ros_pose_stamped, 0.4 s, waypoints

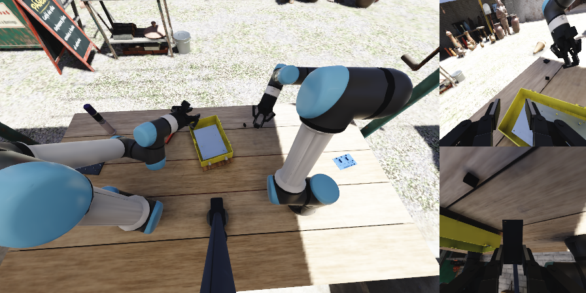R 456 -251 132, -59 39 -71, -50 -86 -5, 28. L 434 90 253, 73 -50 -47, -65 -71 -25, 41. Camera -94 -4 847, 50 -3 -87, -6 -100 0
right_pose: {position: {x: 0.4555, y: -0.2505, z: 0.1317}, orientation: {x: -0.894, y: 0.232, z: 0.363, w: 0.122}}
right_gripper: {position: 0.0277}
left_pose: {position: {x: 0.4340, y: 0.0902, z: 0.2529}, orientation: {x: 0.773, y: -0.369, z: 0.510, w: 0.082}}
left_gripper: {position: 0.0413}

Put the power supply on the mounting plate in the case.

right_pose: {position: {x: 0.4587, y: -0.1813, z: 0.1585}, orientation: {x: -0.810, y: 0.114, z: 0.522, w: 0.243}}
right_gripper: {position: 0.0011}
left_pose: {position: {x: 0.3995, y: 0.0478, z: 0.2177}, orientation: {x: 0.654, y: -0.427, z: 0.619, w: 0.081}}
left_gripper: {position: 0.0408}
